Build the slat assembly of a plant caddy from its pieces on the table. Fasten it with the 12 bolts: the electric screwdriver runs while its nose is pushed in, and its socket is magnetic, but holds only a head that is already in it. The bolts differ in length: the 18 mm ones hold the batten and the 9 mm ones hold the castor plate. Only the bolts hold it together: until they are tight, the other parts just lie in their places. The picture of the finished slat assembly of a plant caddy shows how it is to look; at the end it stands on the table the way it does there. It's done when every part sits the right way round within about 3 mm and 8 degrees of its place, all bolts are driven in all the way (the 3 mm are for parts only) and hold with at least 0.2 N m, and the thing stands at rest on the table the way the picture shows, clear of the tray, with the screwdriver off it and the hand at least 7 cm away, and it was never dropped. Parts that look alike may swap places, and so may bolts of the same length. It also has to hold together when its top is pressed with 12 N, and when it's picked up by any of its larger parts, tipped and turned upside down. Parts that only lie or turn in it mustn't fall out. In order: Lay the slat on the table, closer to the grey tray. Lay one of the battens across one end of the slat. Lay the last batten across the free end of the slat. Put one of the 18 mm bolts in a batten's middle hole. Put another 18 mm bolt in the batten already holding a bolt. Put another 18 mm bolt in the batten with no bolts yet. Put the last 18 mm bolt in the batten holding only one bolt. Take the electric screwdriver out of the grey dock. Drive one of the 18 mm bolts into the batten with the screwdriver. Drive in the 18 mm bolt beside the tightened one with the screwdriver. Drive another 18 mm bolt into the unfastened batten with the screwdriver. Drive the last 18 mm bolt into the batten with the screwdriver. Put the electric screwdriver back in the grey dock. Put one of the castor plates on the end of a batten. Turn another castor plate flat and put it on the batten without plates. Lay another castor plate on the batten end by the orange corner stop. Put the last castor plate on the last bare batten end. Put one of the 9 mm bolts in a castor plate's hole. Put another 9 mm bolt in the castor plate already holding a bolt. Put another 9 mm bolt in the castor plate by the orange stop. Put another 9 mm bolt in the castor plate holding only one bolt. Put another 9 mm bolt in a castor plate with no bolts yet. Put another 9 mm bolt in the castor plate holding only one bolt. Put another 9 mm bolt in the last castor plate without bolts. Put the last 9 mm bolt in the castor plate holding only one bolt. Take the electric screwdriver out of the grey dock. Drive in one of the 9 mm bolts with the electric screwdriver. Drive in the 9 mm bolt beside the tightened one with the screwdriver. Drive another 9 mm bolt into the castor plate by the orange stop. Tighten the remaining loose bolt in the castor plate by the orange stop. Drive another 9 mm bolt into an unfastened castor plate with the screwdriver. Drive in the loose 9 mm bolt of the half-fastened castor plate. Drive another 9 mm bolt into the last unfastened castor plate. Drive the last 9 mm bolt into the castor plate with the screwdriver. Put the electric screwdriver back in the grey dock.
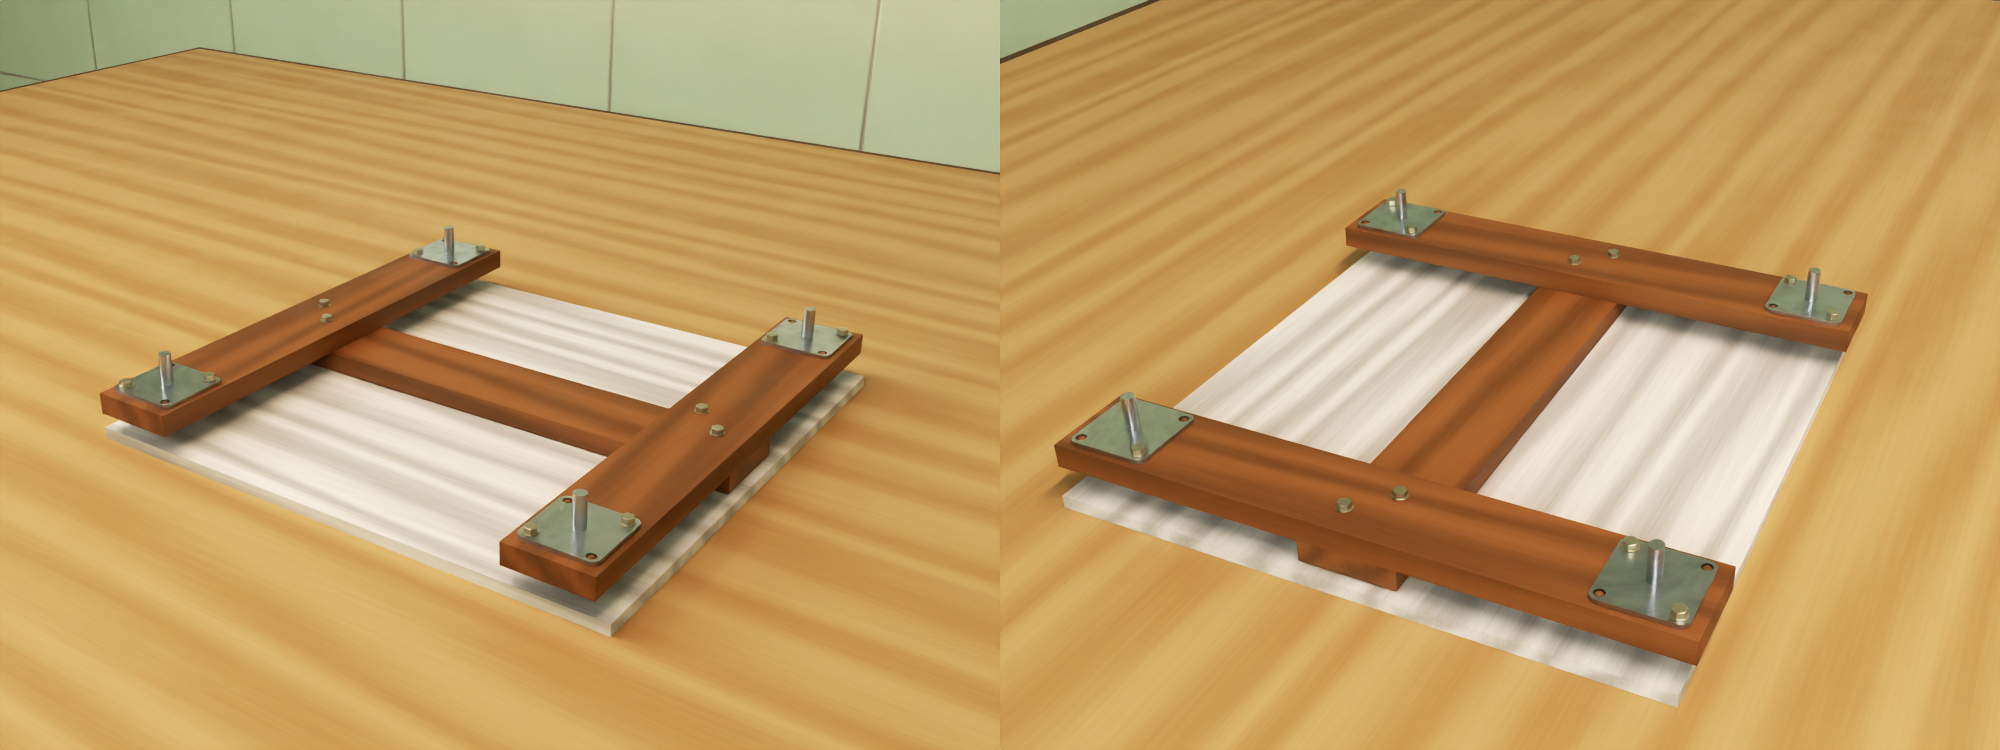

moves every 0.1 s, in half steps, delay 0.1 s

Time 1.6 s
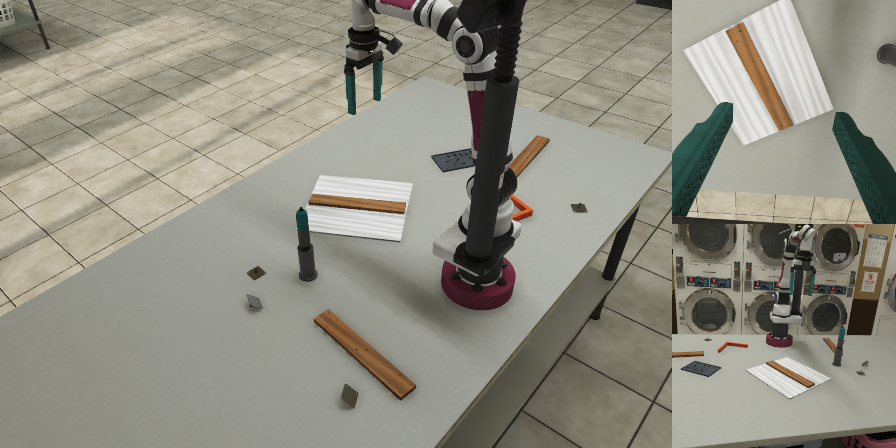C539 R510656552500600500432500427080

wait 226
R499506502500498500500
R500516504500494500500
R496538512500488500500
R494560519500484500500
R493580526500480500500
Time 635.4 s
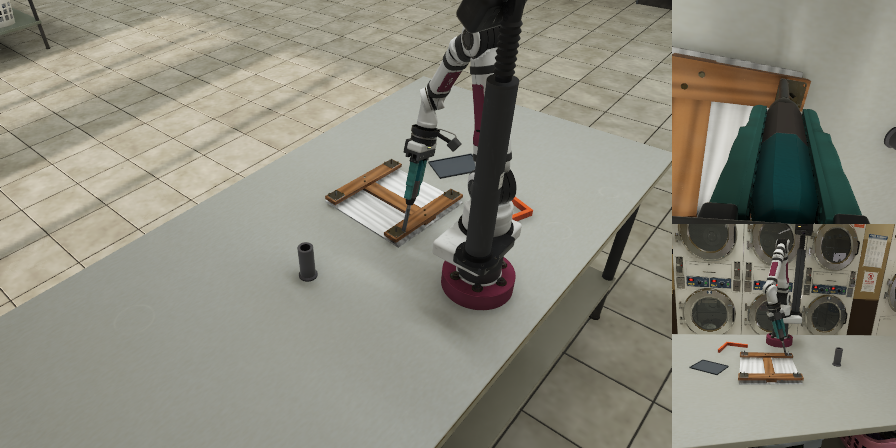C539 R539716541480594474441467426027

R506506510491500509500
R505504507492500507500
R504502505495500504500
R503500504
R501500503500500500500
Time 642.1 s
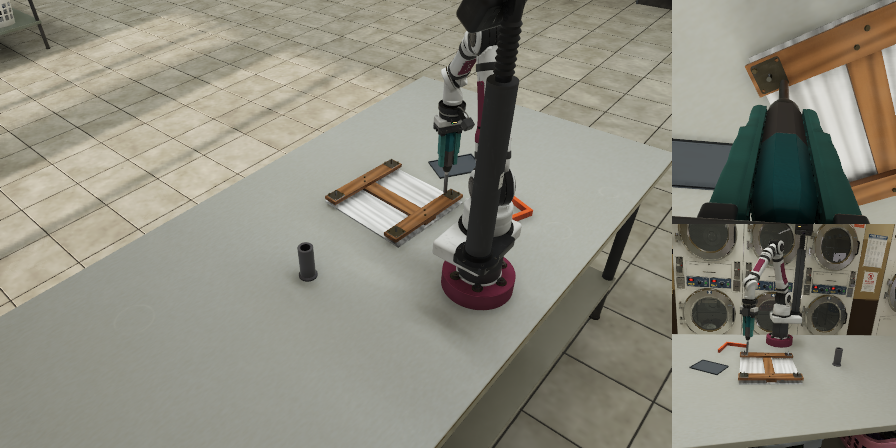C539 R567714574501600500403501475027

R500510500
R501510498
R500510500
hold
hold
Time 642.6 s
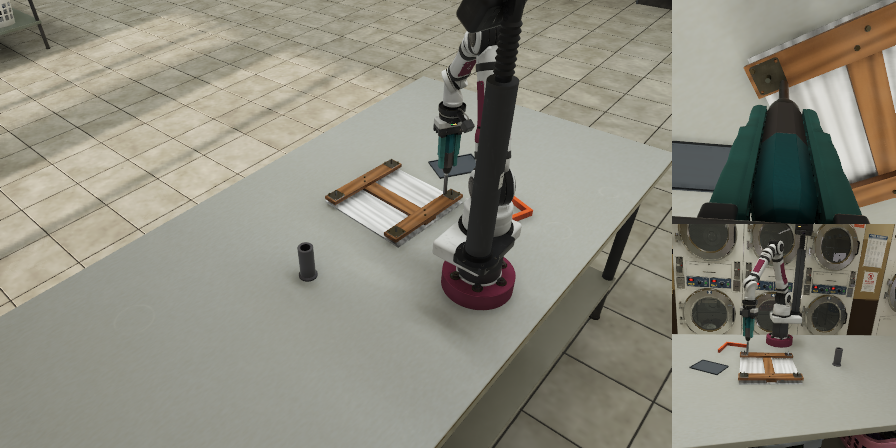C539 R567715574500600500403500475027

hold
R502508501
hold
hold
hold
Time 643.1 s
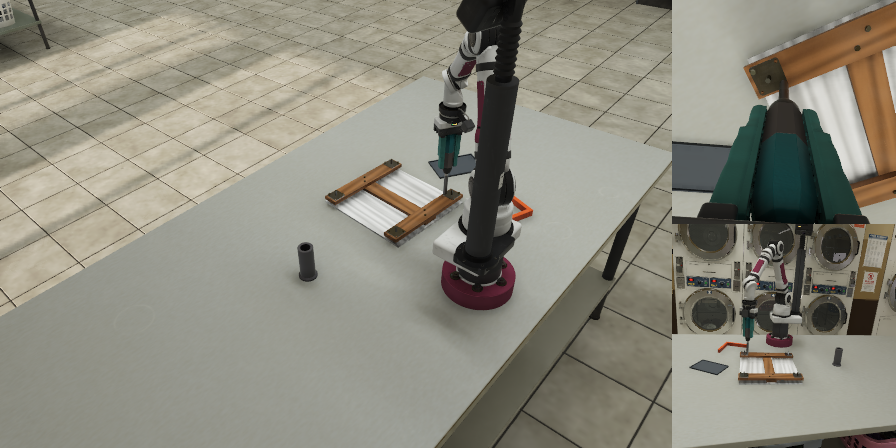C539 R567715574500600500403500475027

hold
hold
R500508500
hold
hold
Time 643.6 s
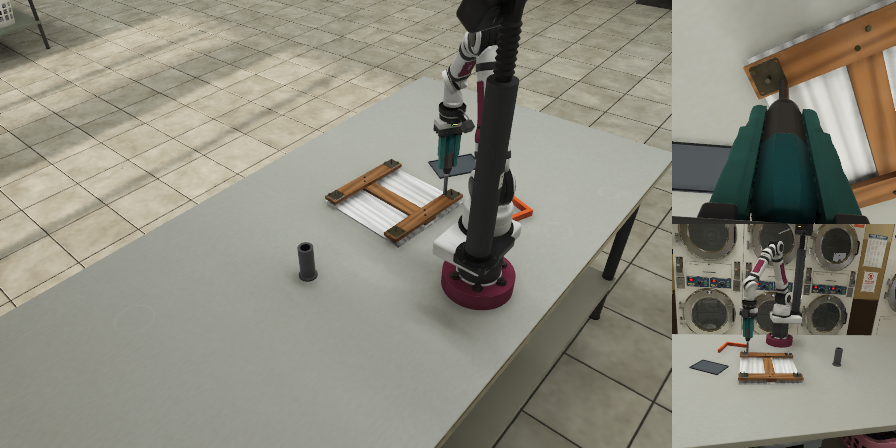C539 R567715574500600500403500475027

hold
hold
hold
hold
hold
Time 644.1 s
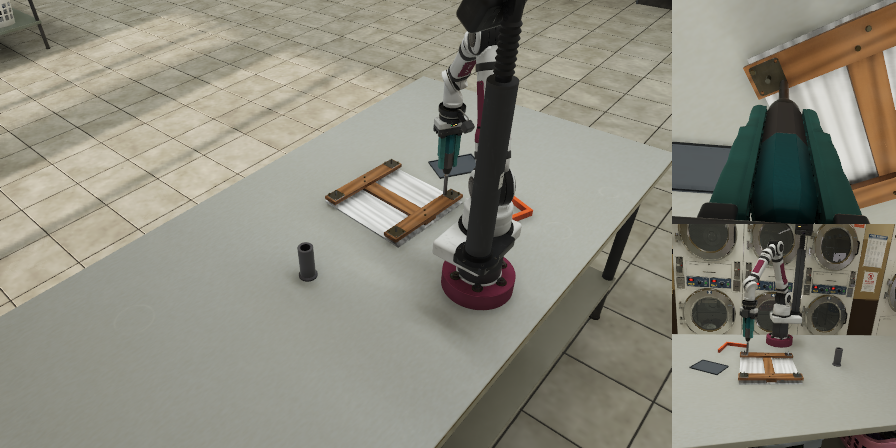C539 R567715574500600500403500475027

R500508500
hold
R500508500
hold
R500508500
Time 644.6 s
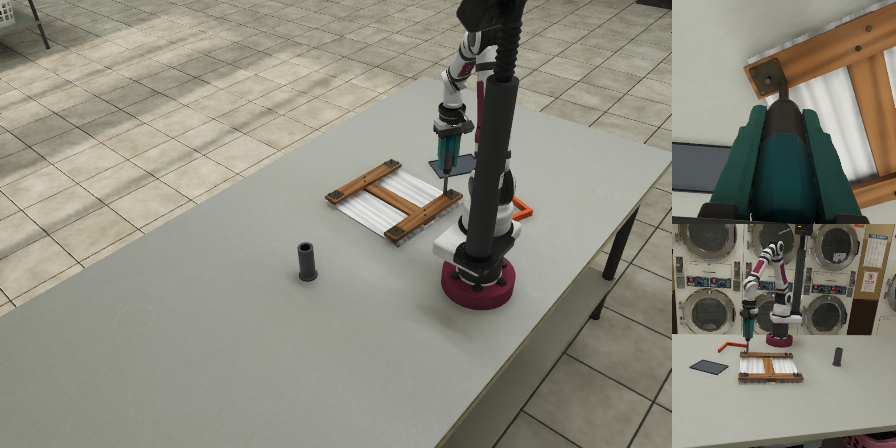C539 R567716574500600500403500474027

hold
hold
hold
hold
hold
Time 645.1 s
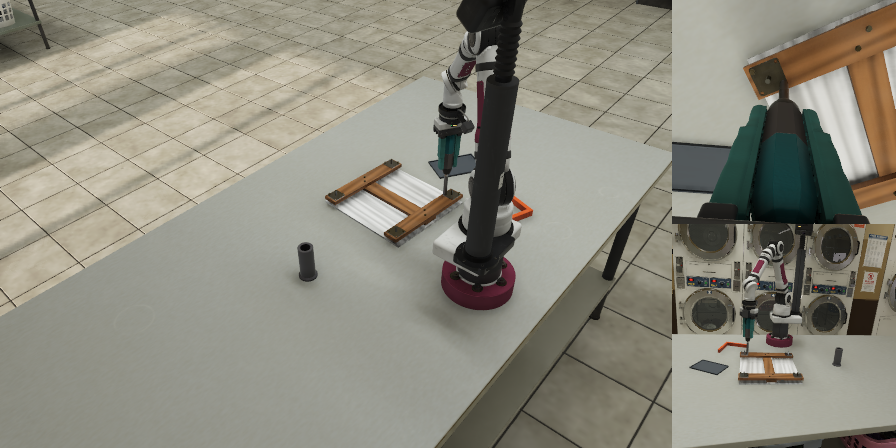C539 R567716574500600500403500475027

hold
hold
hold
hold
hold
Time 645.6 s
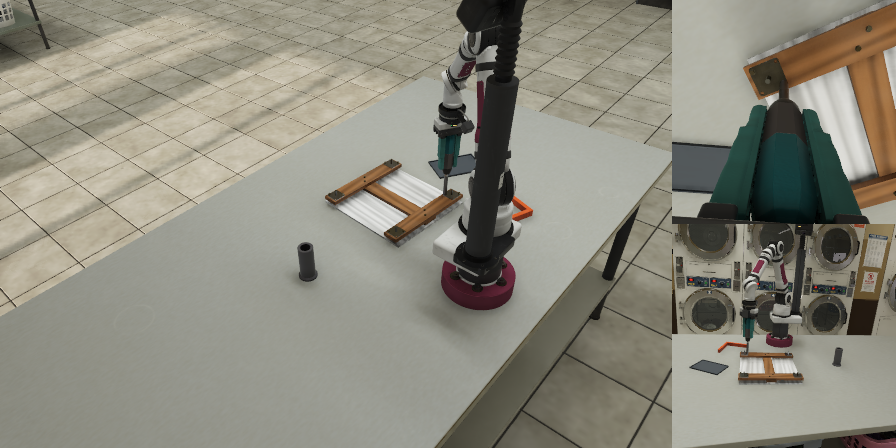C539 R567716574500600500403500475027

hold
hold
hold
hold
R500504500
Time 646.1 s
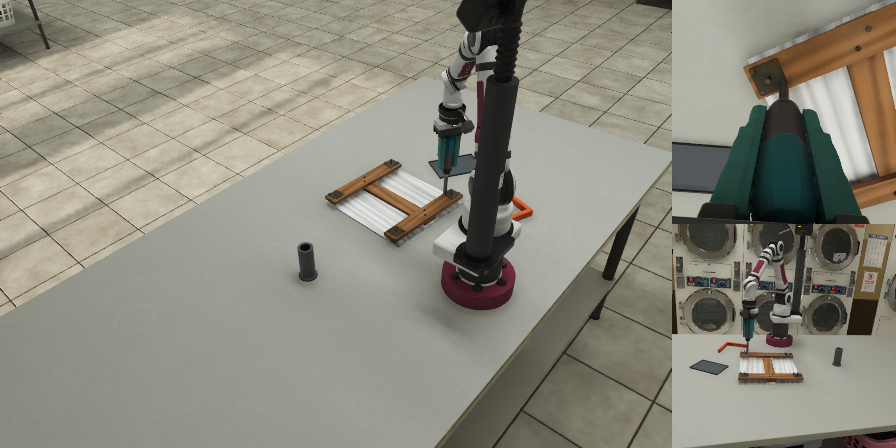C539 R567716574500600500403500475027

R500500500
R498498499
R498498499501500498500
R495500497501500494500
R490500497503500490500
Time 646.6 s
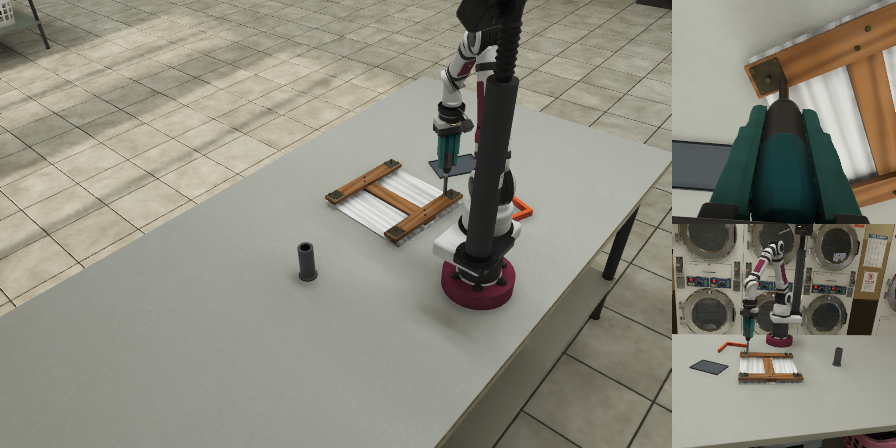C539 R566715574501600500403501475027

R488502496503500486500
R486502497503500486500
R486502497503500486500
R486502497503500486500
R484502496503500486500
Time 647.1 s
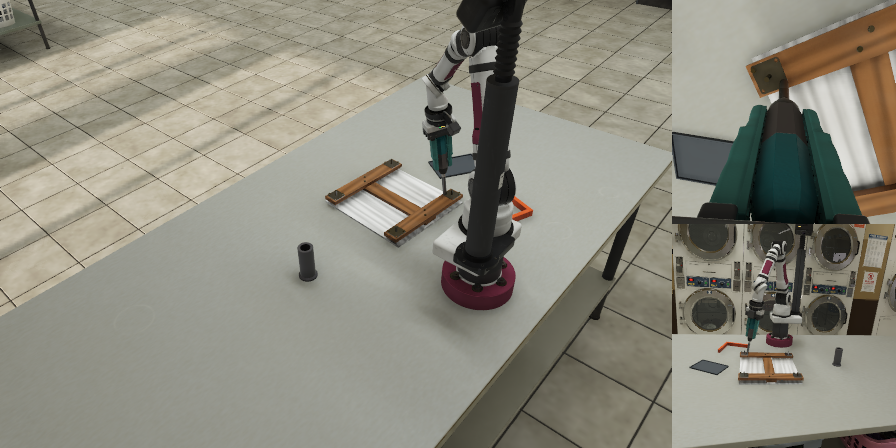C539 R563715573515599504404516475027

R484502496503500486500
R485504494503500486500
R487504495503500486500
R487506495502500488500
R487506495502500488500
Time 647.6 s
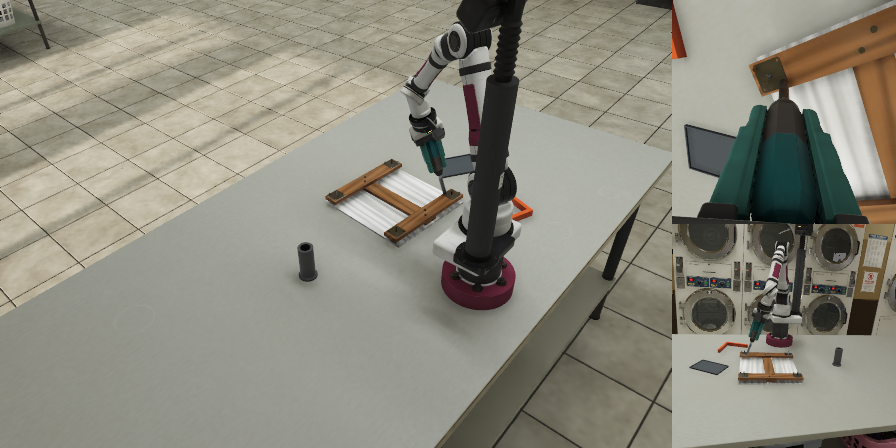C539 R560716572530595508408531476027

R488506496502500488500
R488506496503500490500
R491504495502500492500
R493502496500500496500
R496500498498500499500
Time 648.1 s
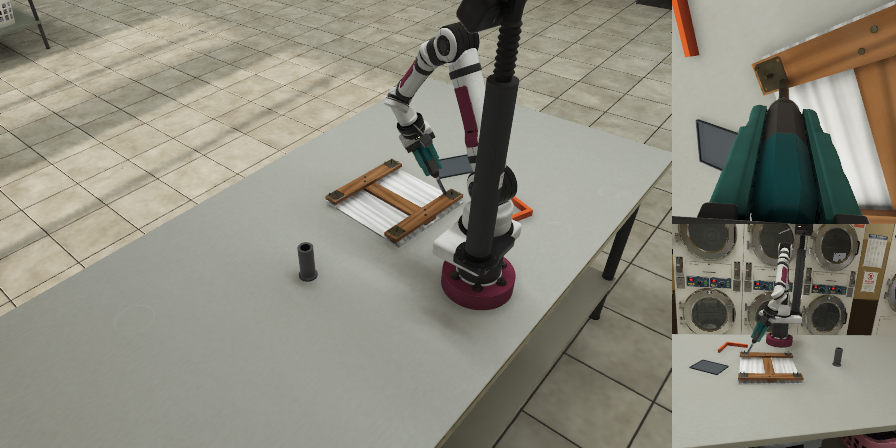C539 R557717571541590511412543477027

R496496498
R498494499
R500492500
R502488501
R502486501
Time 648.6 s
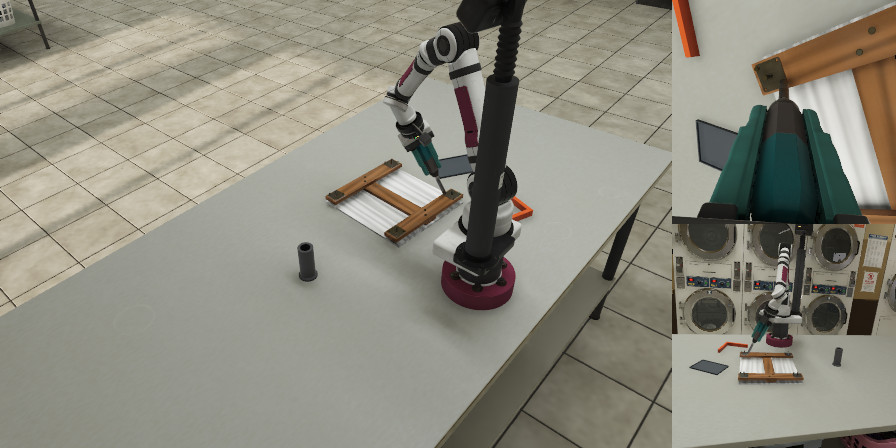C539 R557716571541591510412542477027

R505480503498502504500
R511472506498504508500
R525464509495508518500
R539462512493510526500
R554472513492512532500
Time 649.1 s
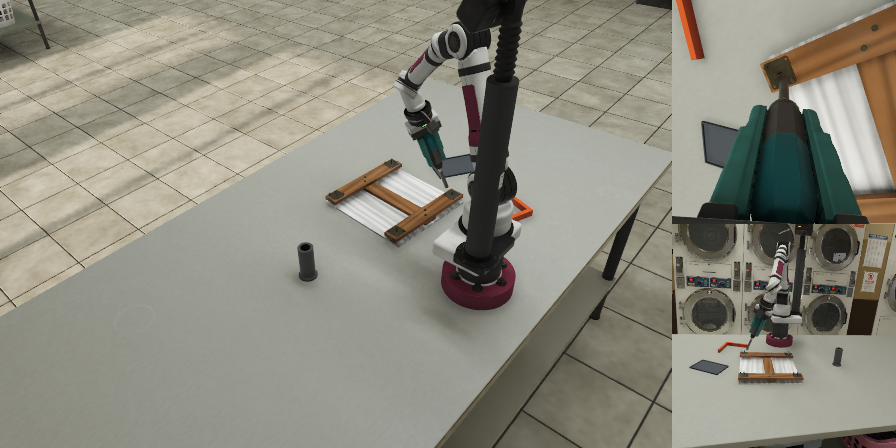C539 R560709573532594506408533479027

R563486514492512536500
R562506511494508536500
R555518507498506529500
R539518503499504518500
R521510503500502509500
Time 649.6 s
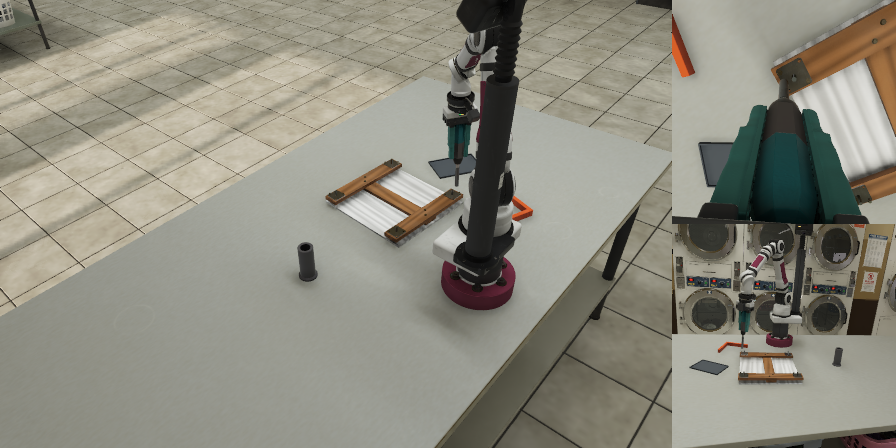C539 R575709575503600500401503486027

R508504502500500504500
hold
hold
hold
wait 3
R500498500
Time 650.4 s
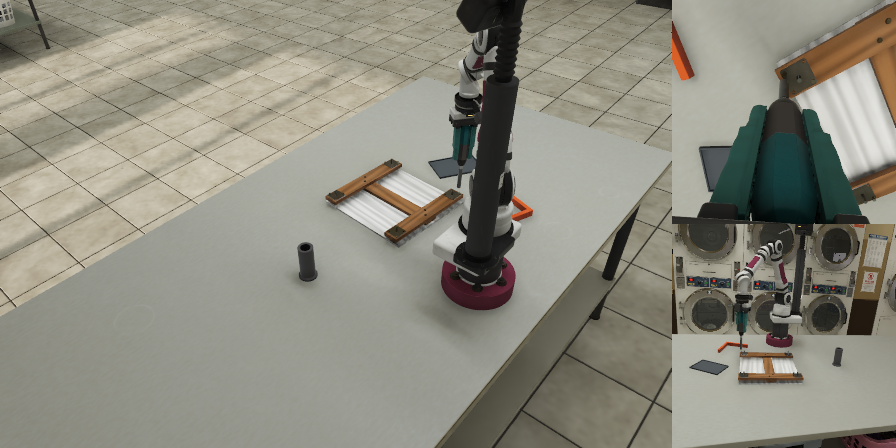C539 R577710576500600500401500486027

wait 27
R501500498
R502504496
R502510492
R502514492
R502514492
R502510496
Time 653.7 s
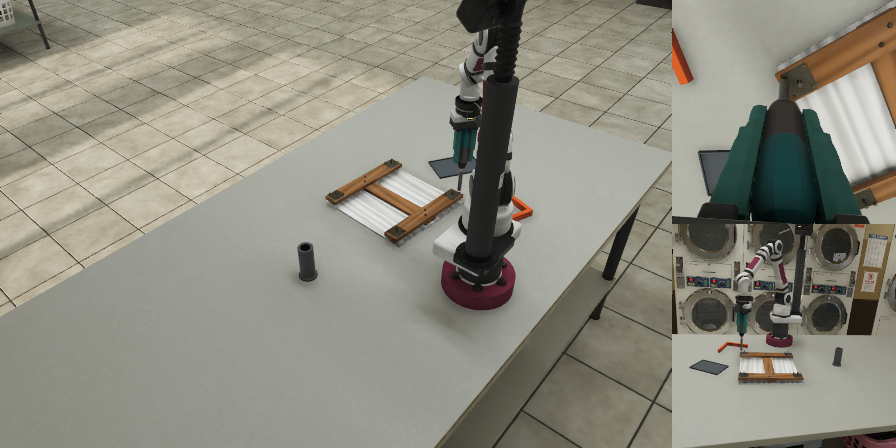C539 R577712574500600500401500486027

R501506498
R500506500
hold
R500508500
R500508500
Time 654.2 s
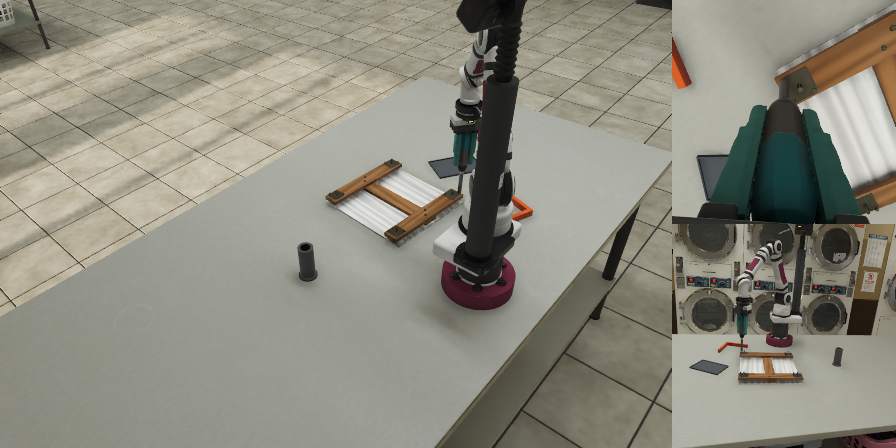C539 R577713574500600500401500487027

R500508500
R500510500
R500512500
R498510499
hold
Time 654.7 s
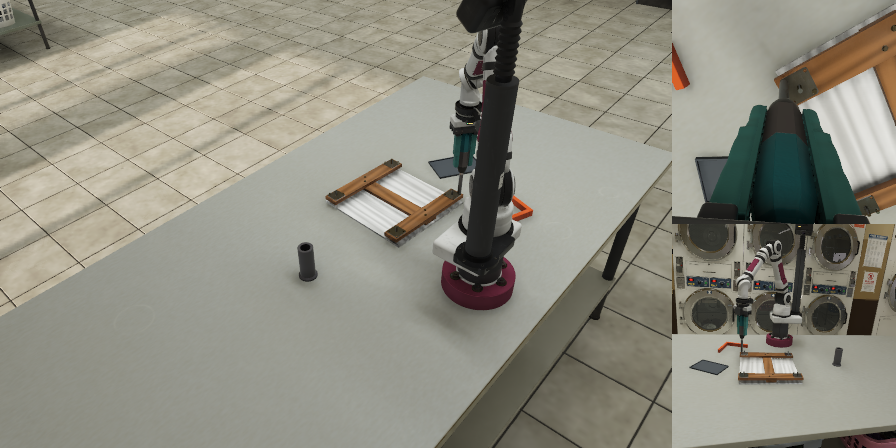C539 R577715574500600500401500487027

R500508500
R500508500
hold
R500508500
hold
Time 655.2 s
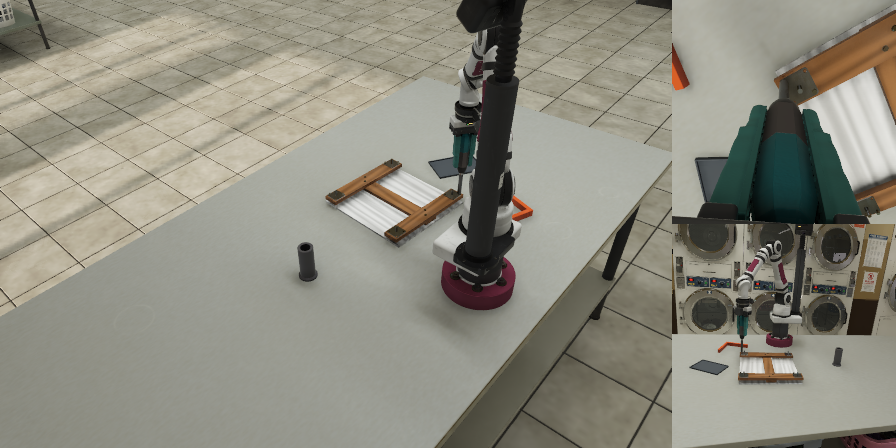C539 R577715574500600500401500487027

R500508500
hold
R500510500
hold
hold
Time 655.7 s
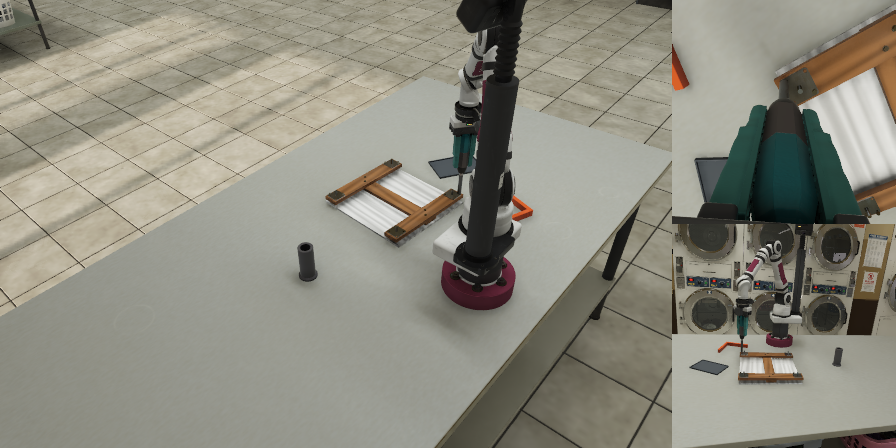C539 R577715574500600499401500487027

hold
hold
hold
R502510501
hold
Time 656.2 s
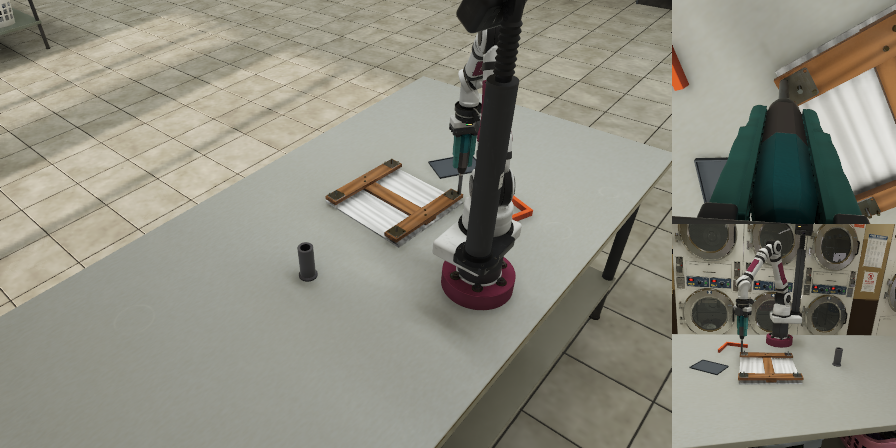C539 R577715574500600499401500487027

hold
R500510500
hold
hold
hold
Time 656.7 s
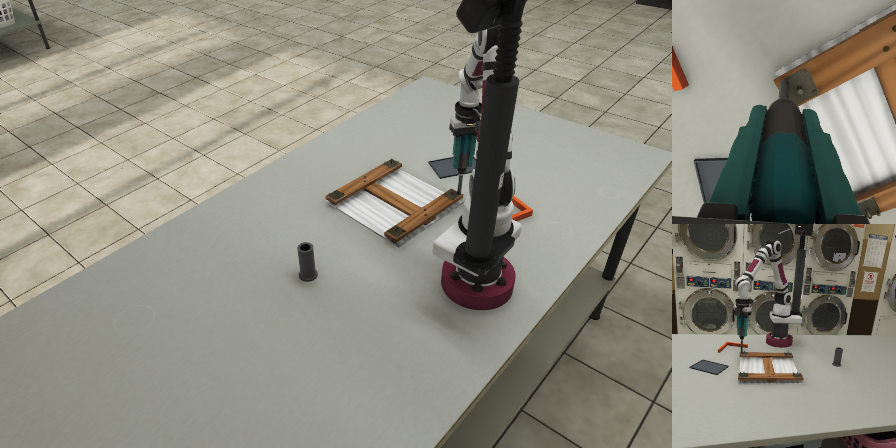C539 R577715574500600499401500487027

R500510500
hold
hold
hold
hold
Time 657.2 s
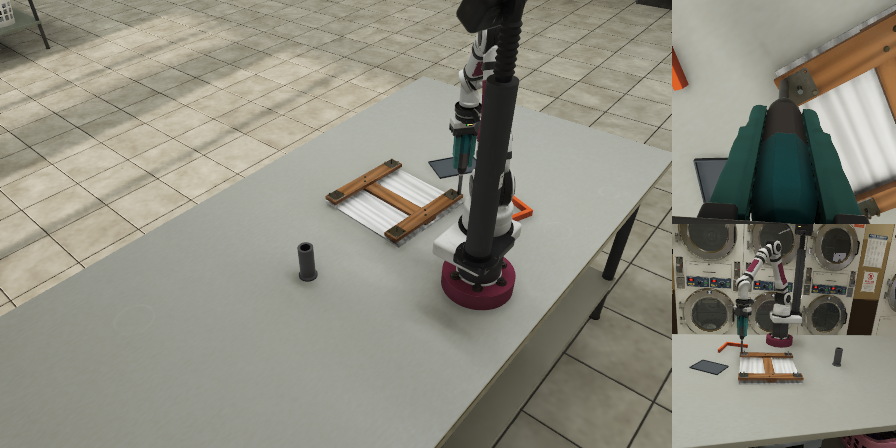C539 R577716574500600499401500486027

hold
hold
hold
hold
hold
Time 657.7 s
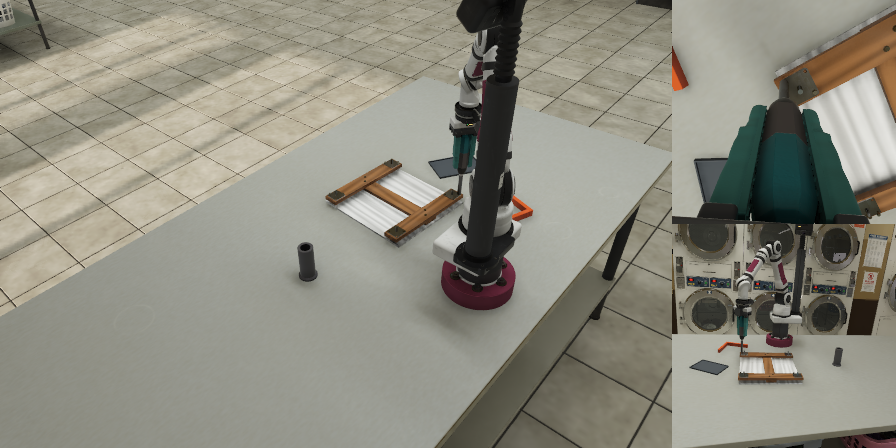C539 R577716574500600499401500487027

hold
hold
hold
hold
hold
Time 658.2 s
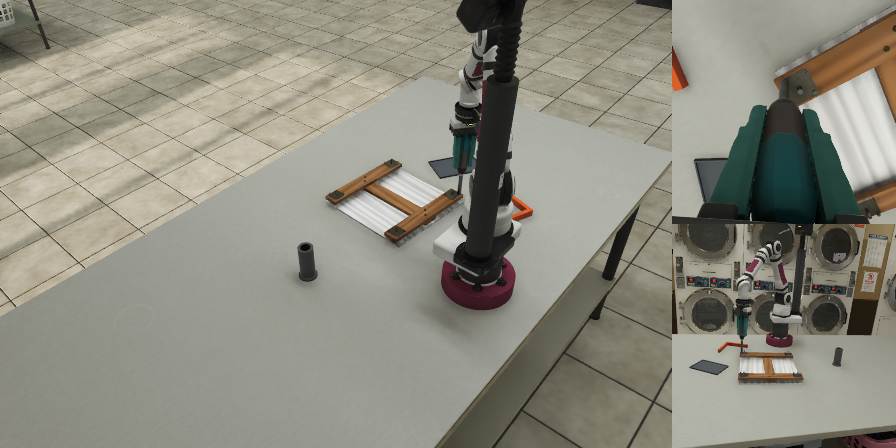C539 R577716574500600499401500487027

hold
hold
hold
hold
hold
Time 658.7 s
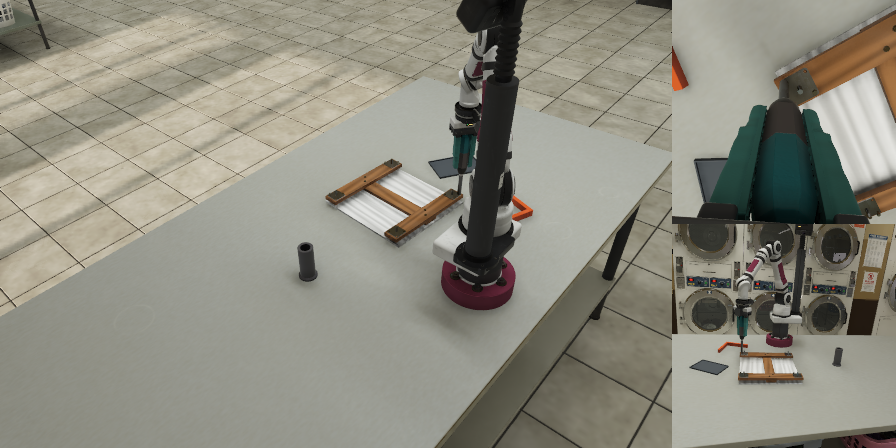C539 R577716574500600499401500487027

hold
hold
hold
hold
hold
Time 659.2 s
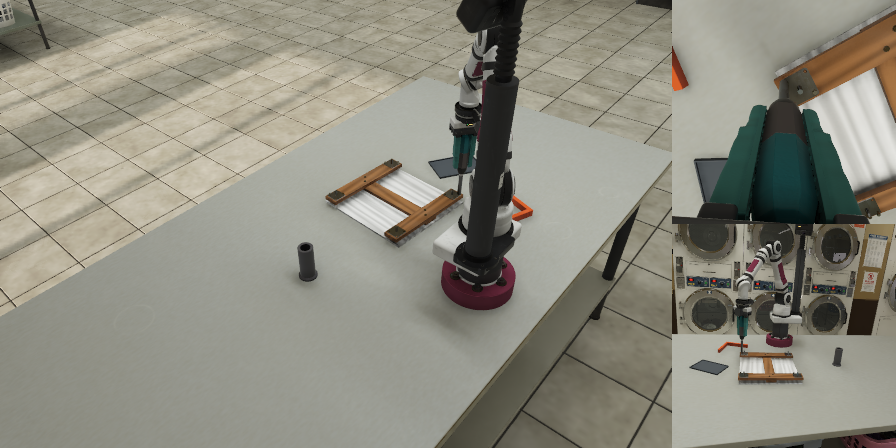C539 R577716574500600499401500487027

hold
hold
hold
hold
hold
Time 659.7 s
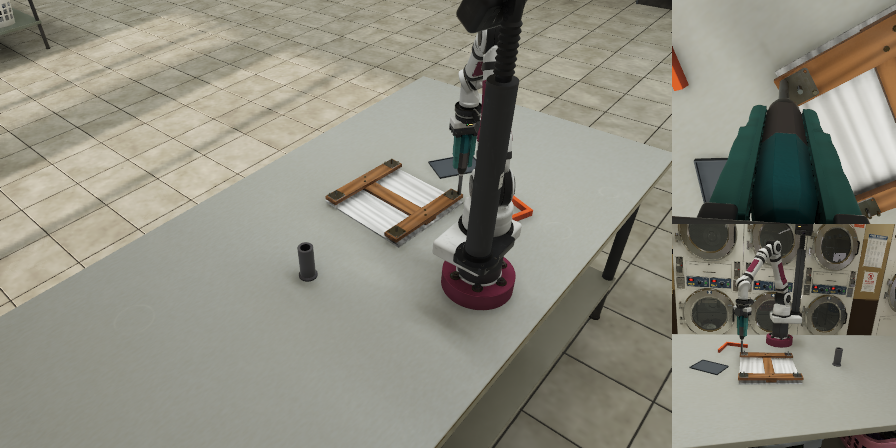C539 R577716574500600499401500487027

hold
R500508500
R501504498
R501500498
R503496499499500502500
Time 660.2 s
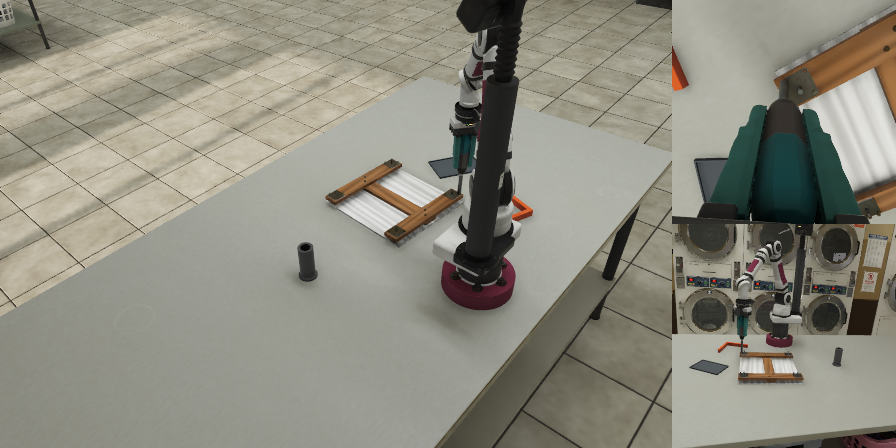C539 R577715574500600500401500487027

R504498500500500504500
R509500500500500509500
R512500499498500512500
R513502500497500514500
R513502500497500514500
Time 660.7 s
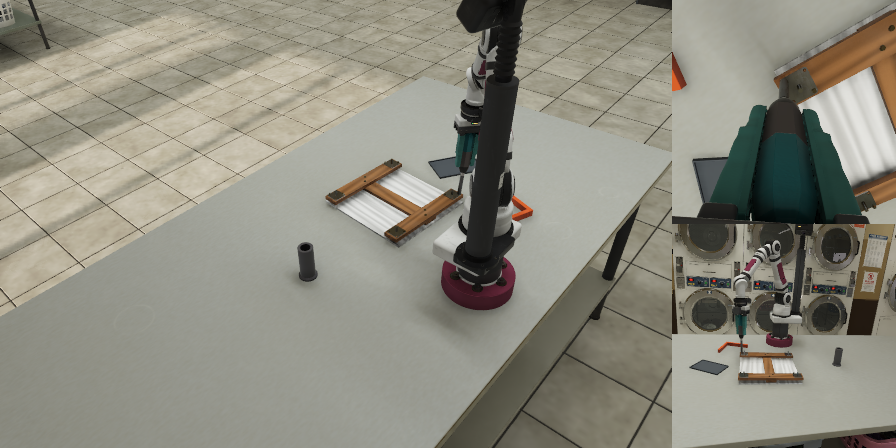C539 R579715574493600499401493486027

R512502502497500514500
R512502502497500514500
R515504501497500514500
R515504501499502515500
R515504501497502514500
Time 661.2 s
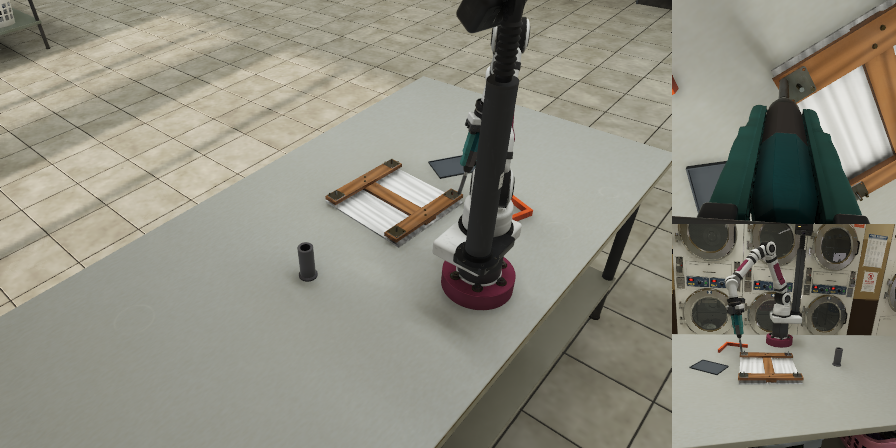C539 R582715575479598497403478486027

R515504501497500514500
R515504501499500515500
R514504503499500515500
R512504502498500512500
R510504503499500511500
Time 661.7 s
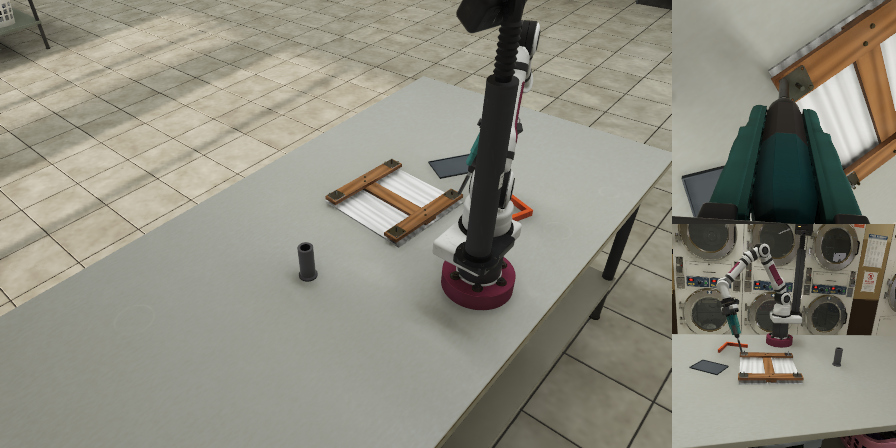C539 R586716575464593495408463487027

R508502502
R504500500501500503500
R503498499
R502494501
R501492503
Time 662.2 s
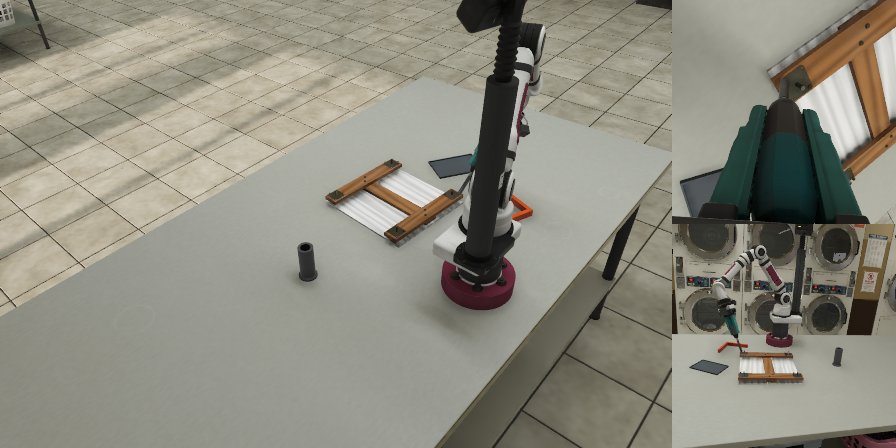C539 R587716575458591495410458487027

R501490503
R499488502
R494486506500498500500
R486482517500494496500
R471478532502490492500
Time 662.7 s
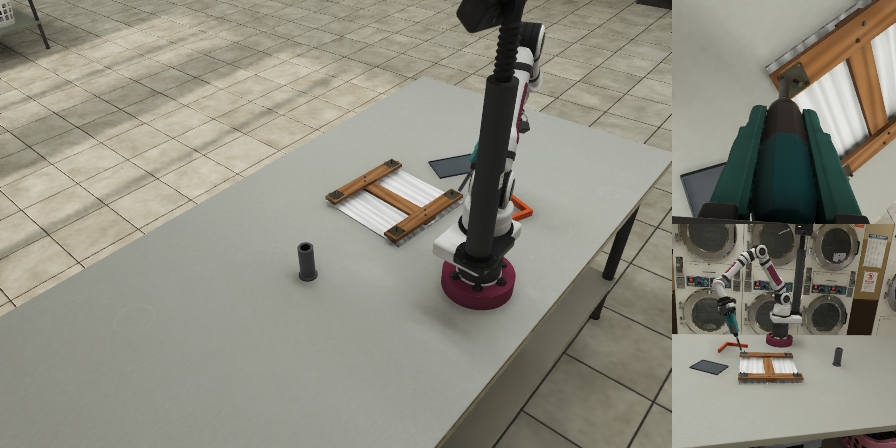C539 R587714576458591495410458487027

R453474552504484488500
R440474565505480487500
R431478572506478485500
R426482574507478483500
R421484573510480482500
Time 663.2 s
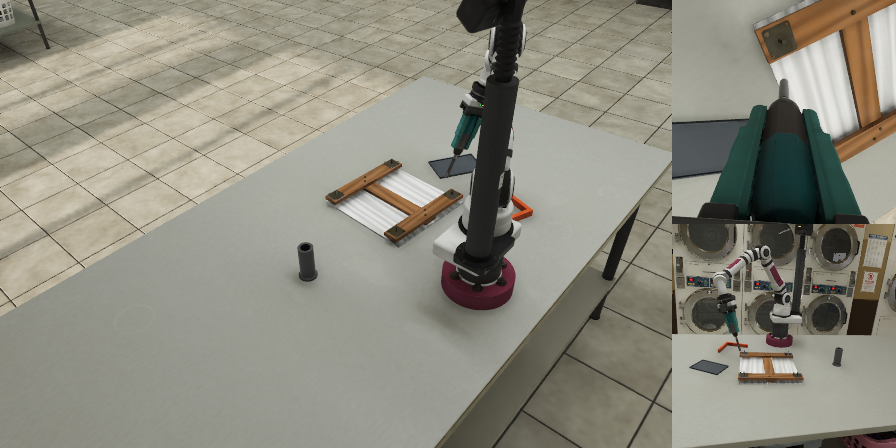C539 R575708589470595491409469473027

R418490572510484482500
R417496569510486482500
R415502565509488484500
R414510562509490484500
R415514561510494485500
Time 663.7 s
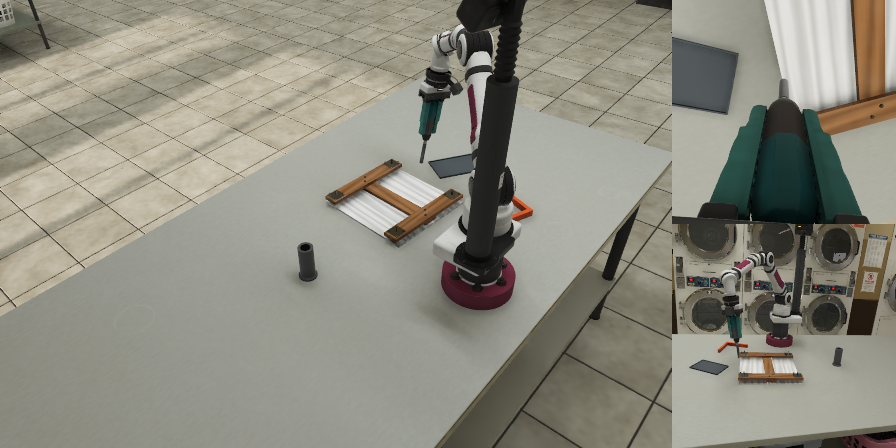C539 R554706607488599493410486458026

R421514553510498485500
R437512541510502490500
R461508526507502495500
R481502515
hold
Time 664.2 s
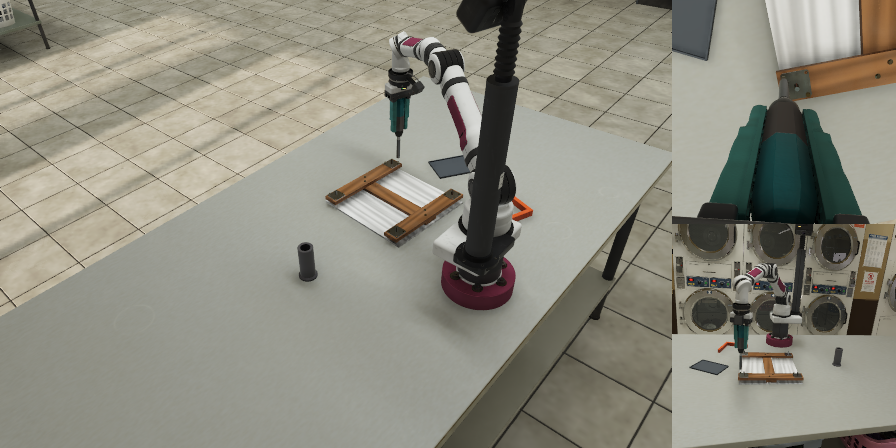C539 R537710618500600500410500456027

R499500502
hold
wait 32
R501500498
R503502499
R505506496
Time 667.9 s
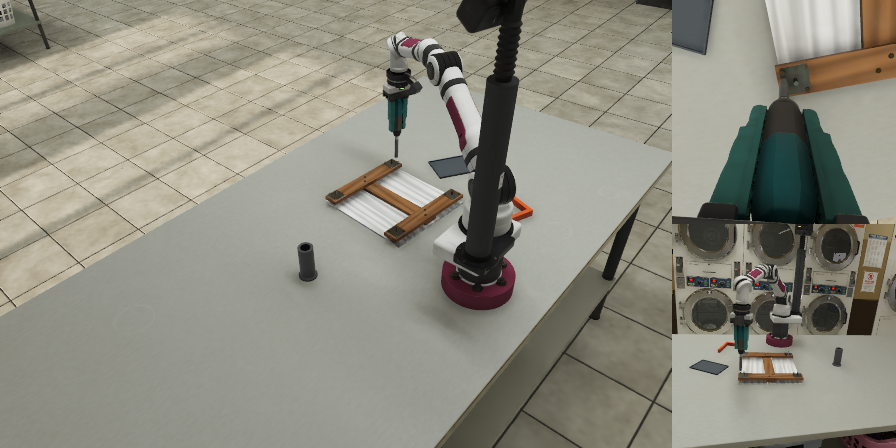C539 R536710619499600500410500456027

R507512492
R506514494
R505512496
R502508496
R501506498
